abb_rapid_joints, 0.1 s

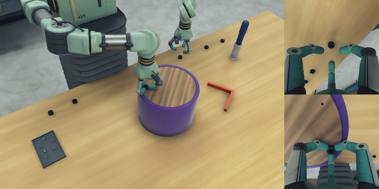R joints 100 4 -100 74 -109 101 -23, 534 37 188, -1 0 -100, -50 -86 1, 19, tips 0 -18 131, 15 8 132, -16 8 132. L joints 103 88 -126 131 -130 85 -99, 291 414 55, 0 0 -100, -50 -87 0, 44, tips 0 30 132, 26 -15 133, -26 -15 132. Torso joints 330. Base. Camera 1130 -341 973, -56 34 -76, 51 86 0
T_ROB_R: MoveAbsJ [99.7,3.8,-100.1,73.7,-109.2,101.0,-22.9], vmax, fine, tool0;
T_ROB_R: g_MoveTo 19.1;
T_ROB_R: Set_thumb [0.0,-18.2,131.4];
T_ROB_R: Set_index [14.8,8.3,131.5];
T_ROB_R: Set_middle [-15.6,7.8,131.8];
T_ROB_L: MoveAbsJ [102.8,87.5,-126.2,130.9,-130.2,85.4,-98.9], vmax, fine, tool0;
T_ROB_L: g_MoveTo 43.7;
T_ROB_L: Set_thumb [0.0,29.9,132.4];
T_ROB_L: Set_index [25.7,-14.8,132.6];
T_ROB_L: Set_middle [-26.0,-14.8,132.5];
Set_torso [330.0];
Set_base [0.0,0.0,0.0];

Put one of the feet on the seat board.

T_ROB_R: MoveAbsJ [99.5,3.8,-100.2,73.8,-109.3,100.9,-22.8], vmax, fine, tool0;
T_ROB_R: g_MoveTo 4.2;
T_ROB_R: Set_thumb [0.0,-16.7,130.9];
T_ROB_R: Set_index [12.3,6.8,130.5];
T_ROB_R: Set_middle [-13.1,7.3,130.8];
T_ROB_L: Set_thumb [0.0,30.1,133.0];
T_ROB_L: Set_index [25.8,-14.9,132.5];
T_ROB_L: Set_middle [-26.0,-14.6,132.6];
